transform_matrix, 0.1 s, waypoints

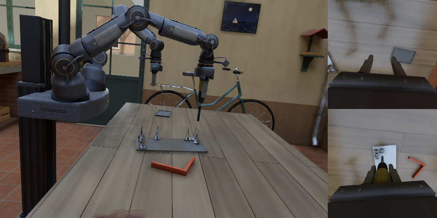R 642 -122 245, 0 0 -100, 17 -99 0, 35. L 402 260 221, 0 0 -100, -1 100 0, 50. Base. Camera 482 -1198 415, 0 97 -23, 100 2 9
right matrix: 0.985 0.171 0.004 0.642 0.171 -0.985 -0.001 -0.122 0.004 0.002 -1.000 0.245; gripper: 0.035
left matrix: -1.000 -0.009 -0.001 0.402 -0.009 1.000 0.001 0.260 0.001 0.001 -1.000 0.221; gripper: 0.050
base: 0.000 0.000 0.000

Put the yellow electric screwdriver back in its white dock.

right matrix: 0.985 0.171 0.003 0.642 0.171 -0.985 0.009 -0.121 0.004 -0.008 -1.000 0.246; gripper: 0.000
left matrix: -1.000 -0.009 0.000 0.402 -0.009 1.000 0.001 0.260 0.000 0.001 -1.000 0.220
base: 0.001 -0.160 0.001
